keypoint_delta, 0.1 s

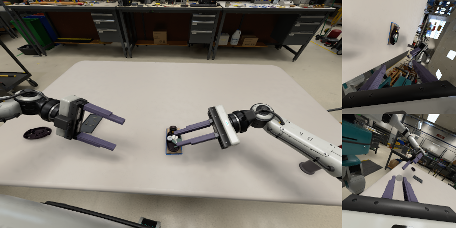R 26 361 226, -96 24 -16, -23 -28 93, 26. L -181 355 239, 91 38 -19, 42 -82 38, 96. Base. Head 12 47. Camera 519, 0 73 68, 100 0 0

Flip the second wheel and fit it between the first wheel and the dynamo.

R489496521510525507516535456 L460498512512513507460544495 B500500500
